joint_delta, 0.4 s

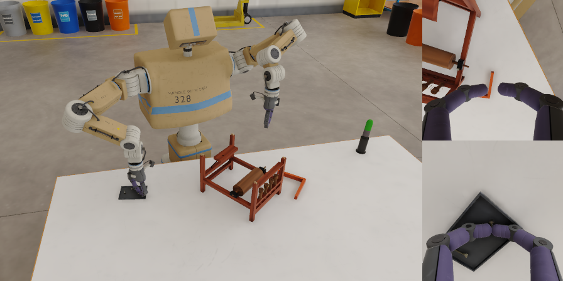R joints 95 57 -125 127 -63 -17 140, 263 -344 1, 0 0 -100, 96 27 0, 0, tips 0 -9 129, 0 6 130. L joints 136 27 -118 113 -69 33 127, 359 220 247, 0 0 -100, -70 71 0, 13, tips 0 15 131, 0 -14 130. Torso joints 453. Base. Camera 1350 -554 1006, -74 37 -56, 45 89 1

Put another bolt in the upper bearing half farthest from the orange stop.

R510504503509490507507500t500503498i500496497 L500500500501500500500499i500500500 B500500500
